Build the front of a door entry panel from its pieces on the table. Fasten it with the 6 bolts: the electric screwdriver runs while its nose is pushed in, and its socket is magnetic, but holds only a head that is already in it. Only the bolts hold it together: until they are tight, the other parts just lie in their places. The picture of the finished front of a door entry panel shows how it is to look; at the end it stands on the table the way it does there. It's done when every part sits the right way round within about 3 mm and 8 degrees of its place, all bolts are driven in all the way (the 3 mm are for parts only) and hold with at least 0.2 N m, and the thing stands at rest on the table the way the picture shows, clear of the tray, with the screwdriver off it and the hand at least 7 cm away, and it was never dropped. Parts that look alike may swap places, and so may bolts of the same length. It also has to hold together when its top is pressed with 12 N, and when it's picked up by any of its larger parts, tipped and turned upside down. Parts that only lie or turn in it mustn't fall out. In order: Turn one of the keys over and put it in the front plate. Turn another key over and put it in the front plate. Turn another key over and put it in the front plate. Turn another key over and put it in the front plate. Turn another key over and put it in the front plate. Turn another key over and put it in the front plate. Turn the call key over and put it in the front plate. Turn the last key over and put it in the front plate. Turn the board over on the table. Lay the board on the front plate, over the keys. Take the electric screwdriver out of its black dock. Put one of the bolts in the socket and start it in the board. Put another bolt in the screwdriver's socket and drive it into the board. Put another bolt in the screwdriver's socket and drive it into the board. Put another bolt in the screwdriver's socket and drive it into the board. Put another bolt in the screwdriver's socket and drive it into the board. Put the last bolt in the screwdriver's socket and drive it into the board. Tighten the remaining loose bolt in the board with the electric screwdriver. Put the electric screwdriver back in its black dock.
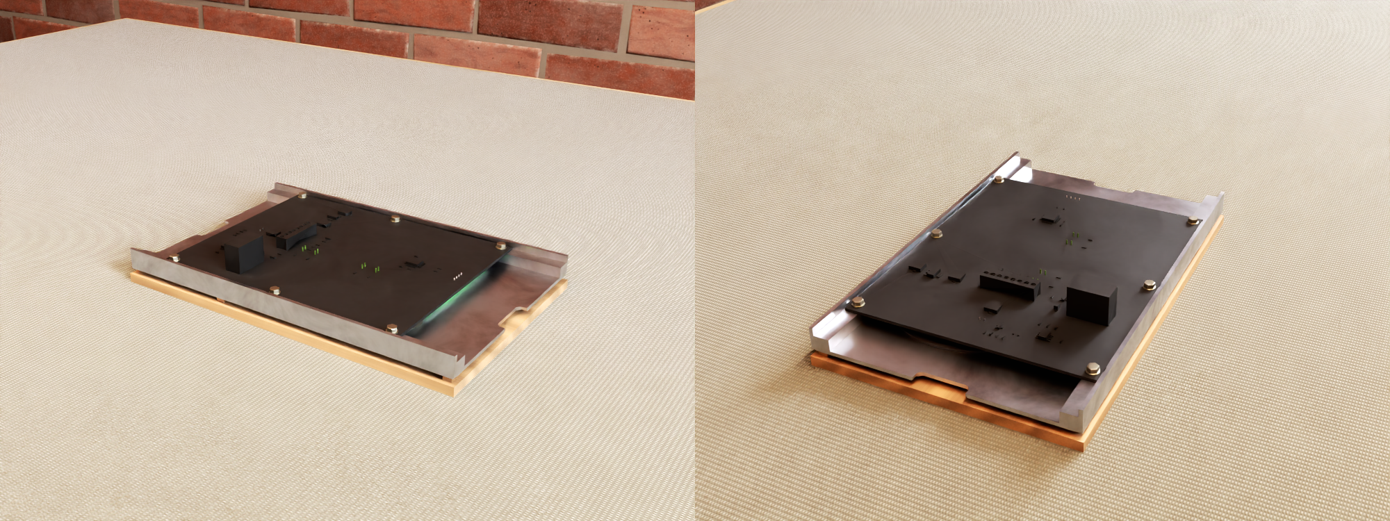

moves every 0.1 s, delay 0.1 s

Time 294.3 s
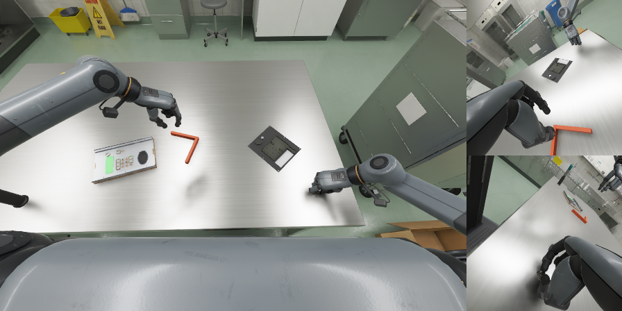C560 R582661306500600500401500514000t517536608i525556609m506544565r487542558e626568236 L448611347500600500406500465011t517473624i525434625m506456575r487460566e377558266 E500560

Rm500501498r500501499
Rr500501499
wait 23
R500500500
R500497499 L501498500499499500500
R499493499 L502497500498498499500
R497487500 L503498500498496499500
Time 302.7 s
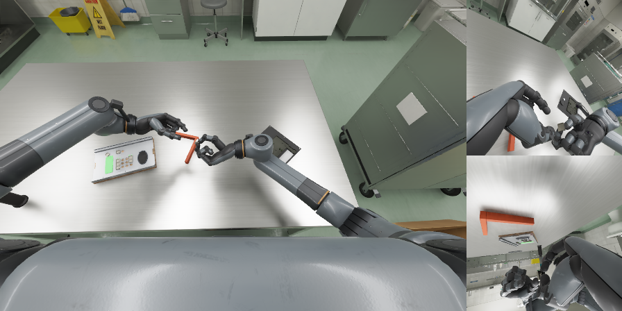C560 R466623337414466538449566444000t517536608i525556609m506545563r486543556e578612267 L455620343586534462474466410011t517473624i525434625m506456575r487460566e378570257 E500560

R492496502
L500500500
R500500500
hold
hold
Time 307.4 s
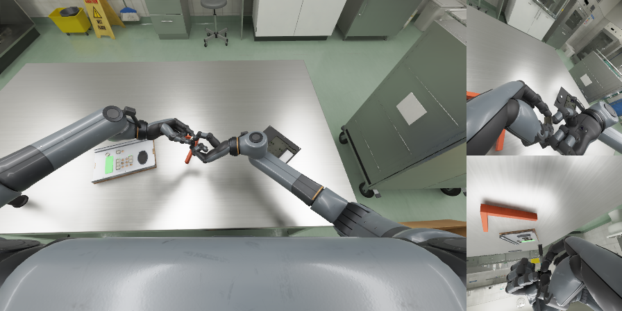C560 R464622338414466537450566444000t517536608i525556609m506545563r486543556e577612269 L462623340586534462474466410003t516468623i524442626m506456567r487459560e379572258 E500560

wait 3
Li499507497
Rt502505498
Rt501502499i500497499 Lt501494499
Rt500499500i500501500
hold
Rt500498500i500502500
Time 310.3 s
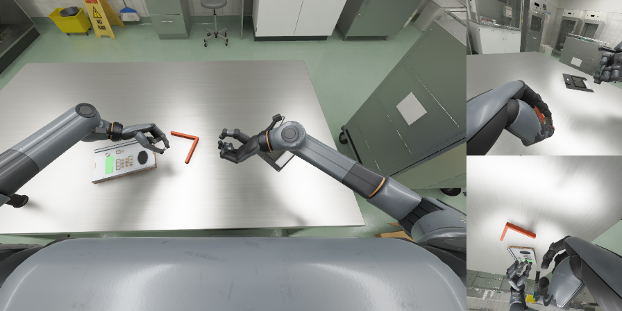C560 R492611331404489526483596476005t517531608i525561609m506544575r487541566e610589268 L431635337558573464445502417003t516469624i524442625m506456567r487459560e378573251 E500560

R532485501515494481500 L461514493519512515500
R533488501515492481500 L461513493519511516500
R533492502514491483500 L462511494518511518500
R531496503513490484500 L465510496517510519500
R526500504511490487500 L470509497514509517500e496485491
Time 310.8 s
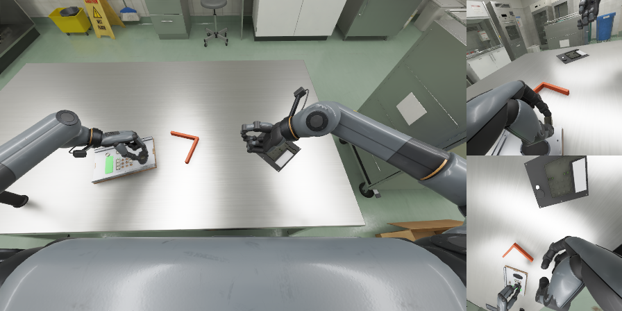C560 R509606331402517514518598504005t517531608i525561609m506544575r487541566e620571268 L409643334526595485426509433003t516469624i524442625m506456567r487459560e375568244 E500560

R521502504508490490500 L475509497511507515500
R516503504506491492500 L480509498508505513500i500506498
R511503503505492494500 L485509500505504510500
R507502502504493496500 L489510501503502506500
R504502502503494497500 L493512502501501502500
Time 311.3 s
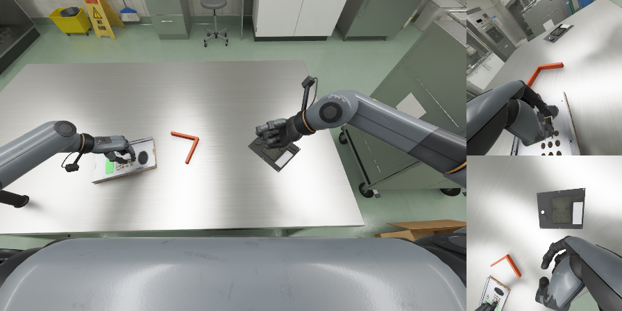C560 R519608333405532501531592522005t517531608i525561609m506544575r487541566e622567268 L397649334501600500418501442003t516469624i524442625m506456567r487459560e374565242 E500560

R502502501502496498500 L497509501
R500501500
hold
hold
hold
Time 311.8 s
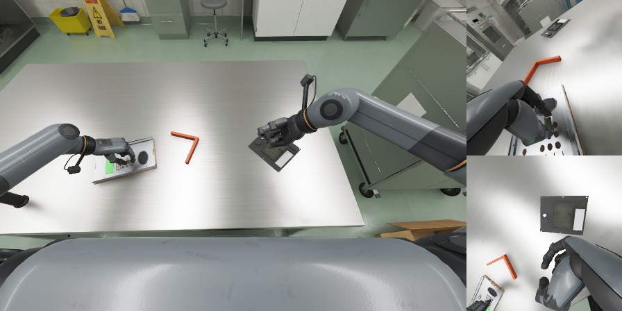C560 R519608333406534497532591526005t517531608i525561609m506544575r487541566e622567268 L395652334501600500418500443003t516469624i524442625m506456567r487459560e375567243 E500560

hold
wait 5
L499502499500502500500
L499506498500505500500
L500507499500505500500
L500505499
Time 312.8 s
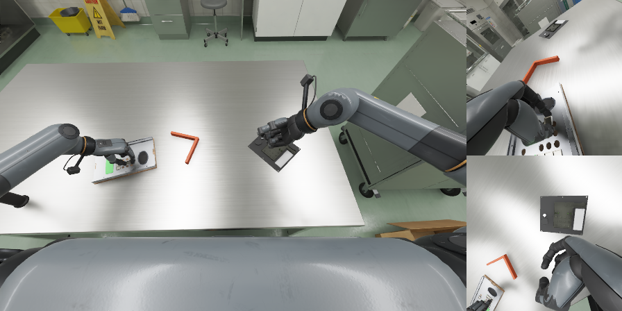C560 R519608333406534497532591526005t517531608i525561609m506544575r487541566e622567268 L395654334501600500415500447003t516469624i524442625m506456567r487459560e375569243 E500560

L501503499
L501502499
L501502500
L500501500t502493498
hold
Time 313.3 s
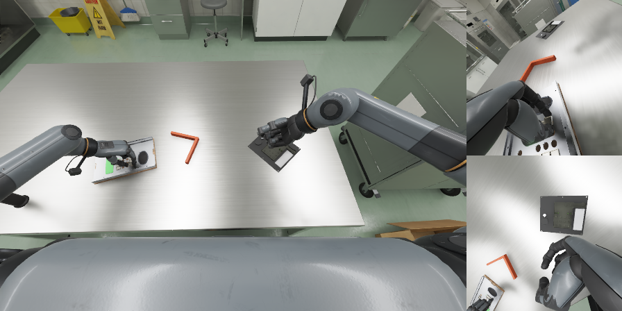C560 R519608333406534497532591526005t517531608i525561609m506544575r487541566e622567268 L396655334501600500415500448003t517469624i524442625m506456567r487459560e376570244 E500560

hold
hold
Lt501494499i499505499
Lt501498500i500502500
Lt500501500i500499500
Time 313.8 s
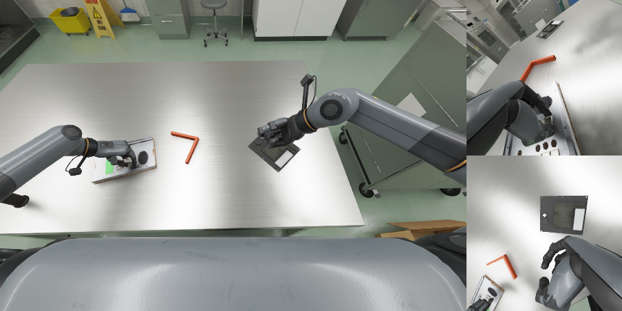C560 R519608333406534497532591526005t517531608i525561609m506544575r487541566e622567268 L395655333501600500415500448004t516469624i524442625m506456567r487459560e376570243 E500560

hold
Lt500501500i500498500
Lt500502500i500497500
Lt500503500i500497500
Li500497500
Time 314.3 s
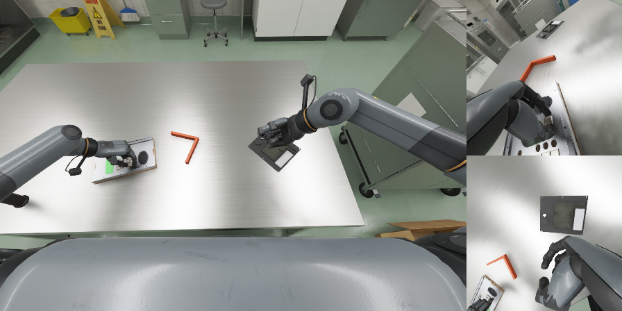C560 R519608333406534497532591526005t517531608i525561609m506544575r487541566e622567268 L395655333501600500415500448008t516472624i525439625m506456567r487459560e376570243 E500560

Lt500501500i500498500
Li500498500
Lt500499500
hold
Lt500501500i500498500
L500497500
L500493500
L500488500i500498500m500500504r500501503
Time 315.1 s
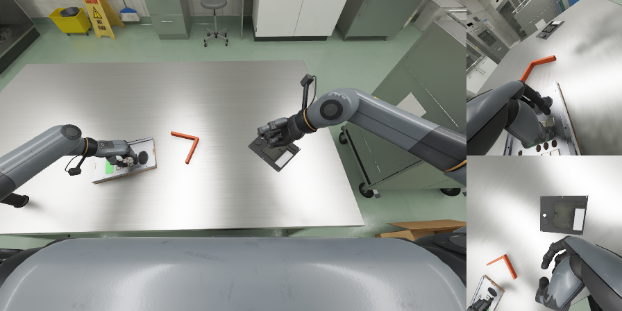C560 R519608333406534497532591526005t517531608i525561609m506544575r487541566e622567268 L395654333501600500415500448011t516474624i525435625m506456567r487459560e375569243 E500560

L500485500i500499500m500500506r500501505
L501481500t501499500m500500506r500501505
L501479500
L500485500m500500502r500500502
hold
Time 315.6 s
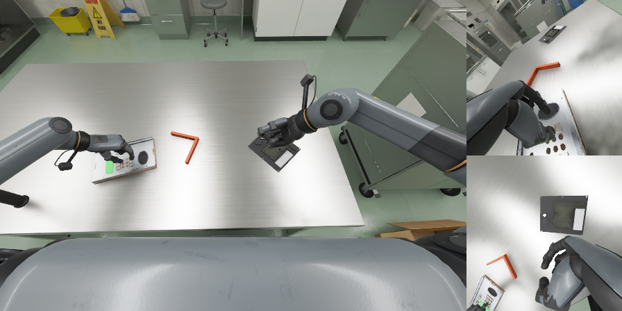C560 R519608333406534497532591526005t517531608i525561609m506544575r487541566e622567268 L396645333500600500415500448011t517473624i525434625m506456574r487460566e374563242 E500560

L500500500
hold
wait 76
Rt500498503i500503504m500500503
Rt499489511i501515513m500503518
Rt499472515i503531515m500520538
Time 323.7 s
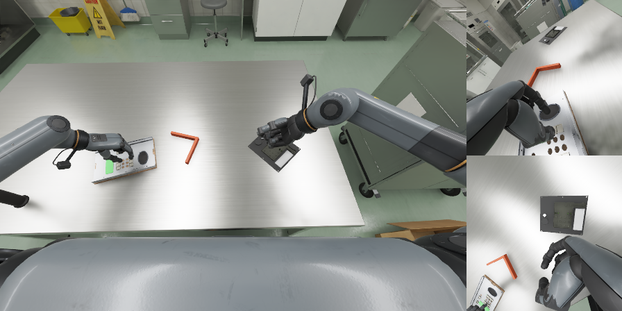C560 R519608333406534497532591526018t516524616i526572620m506545588r487541566e622567268 L396645333501600500415500448011t517473624i525434625m506456575r487460566e374563242 E500560

Rt500463510i503536508m500552543
Rt501469503i503528500m500554529
Rm500541509
Rt500493499m500519500
hold
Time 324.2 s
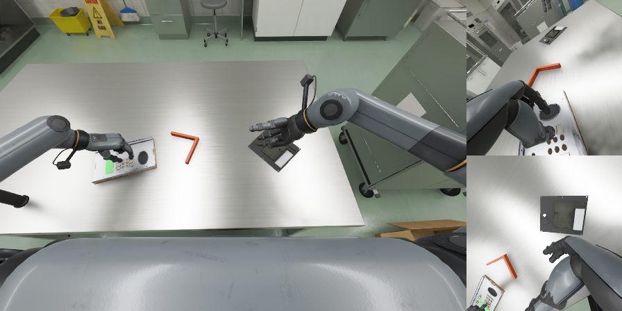C560 R519608333406534497532591526096t517488622i529607623m506604625r487541566e622567268 L396645333501600500415500448011t517473624i525434625m506456575r487460566e374563242 E500560

hold
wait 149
R498498501500501502500t500504501i499491501m500496500
R491492502498505507500t500509502i499486502m500490500
R484485505495509513500t500511501i499485501m500488500
R480478508492512518500t500513500i499488500m500488500
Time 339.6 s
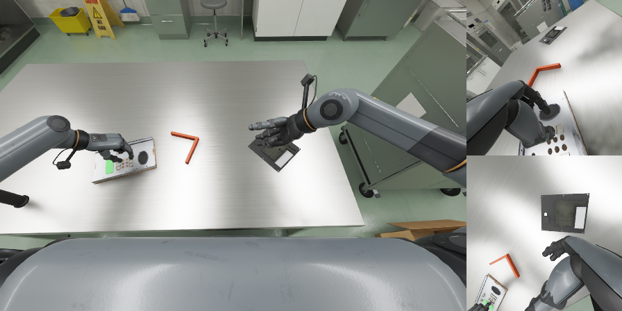C560 R516605334403524503524595520083t517496624i528593625m506598624r487541566e621569268 L396645333501600500415500448011t517473624i525434625m506456575r487460566e374563242 E500560

R480474510490513521500t500511500i499489500m500488500
R481472511489514522500t500512500i499489500m500488500
R483472512488515522500t500514500i499488500m500488500
R487472514487515522500t500512500i499488500m500488500
R490474516486515522500t500510500i499488500m500488500
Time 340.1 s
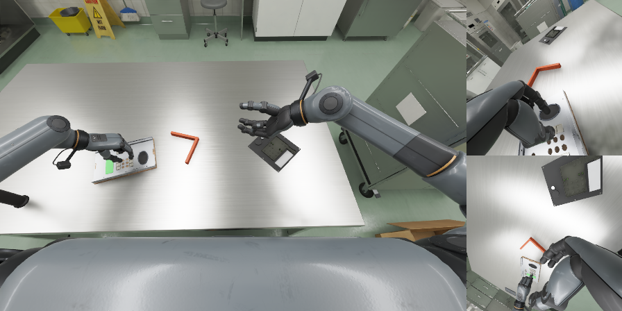C560 R506590341403492525491600499048t517514624i526576625m506581624r487541566e617578268 L396645333501600500415500448011t517473624i525434625m506456575r487460566e374563242 E500560

R493476517486514522500t500509500i499494500m500488500
R496477518486514521500t500509500i499494500m500493500
R499478519485514521500t500508500i500497500m500495500
R502480520484514521500t500503500m500497500
R505482521484513520500i500499500m500499500
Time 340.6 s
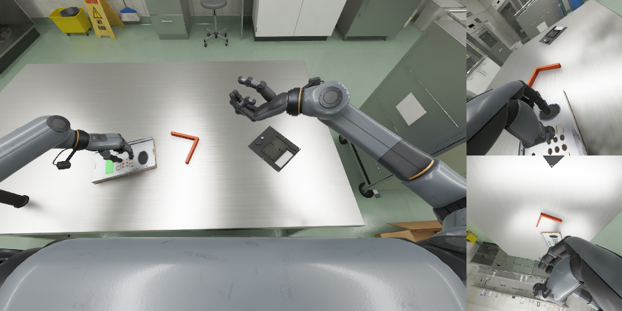C560 R505575353425467558447582479022t517527624i525565625m506566625r487541566e613585269 L396645333501600500415500448011t517473624i525434625m506456575r487460566e374563242 E500560

R507484522484513520500t500507498i500496499m500496499r500500499
R509487522483513520500t500501500i500500499m500499500r500499500
R511489522483513520500i500501500r500500501
R512492523483513520500t500498501r500500501
R513495524483513520500
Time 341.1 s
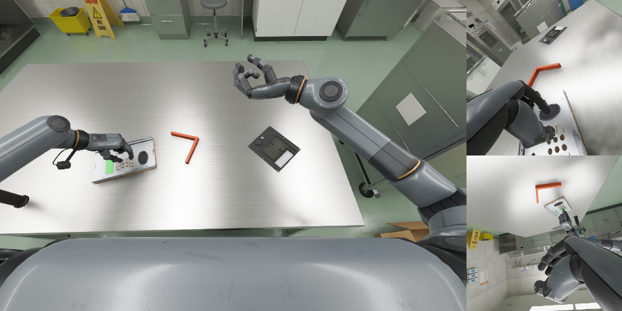C560 R510569365452466581419552474020t517529624i525565624m506565624r487540566e610588270 L396645333501600500415500448011t517473624i525434625m506456575r487460566e374563242 E500560

R514498524482513520500
R516500524482512519500
R517504524482512519500
R518508523482513519500
R518510521482513519500
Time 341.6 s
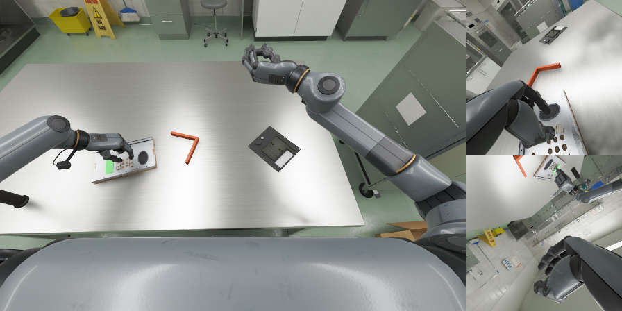C560 R519570379483486598402510484020t517528624i525565625m506565624r487540567e610586274 L396645333501600500415500448011t517473624i525434625m506456575r487460566e374563242 E500560

R519511520482512519500
R519513519482512519500
R518515518482513518500
R518519517481513518500
R517521515481513518500
